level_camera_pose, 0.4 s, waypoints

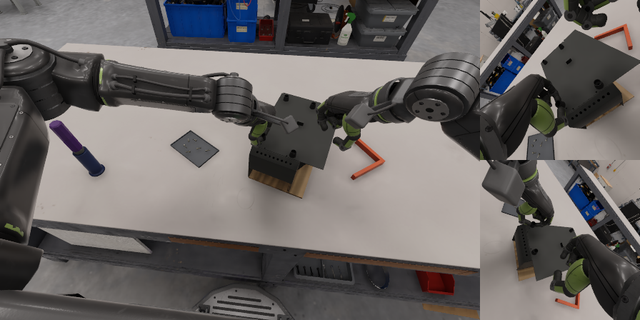R 196 361 335, -1 100 3, -40 -3 92, 15, tips 17 26 106, 18 67 108, 6 44 74, -10 40 66, -21 39 59. L 56 434 398, 2 100 3, -51 3 -86, 5, tips 17 -33 106, 18 -59 108, 7 -45 63, -10 -43 56, -22 -42 51. Base. Head 6 53. Camera 602, 0 80 60, 100 0 0
R549590334499600503460497592015t500500500i500500500m500500500r500500500l500500500 L514608349502600503449503414005t500500500i500500500m500500500r500500500l500500500 B500500500 E500500

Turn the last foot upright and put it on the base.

Rm500500499 L514611349502600503449503414000t500497498i501506497
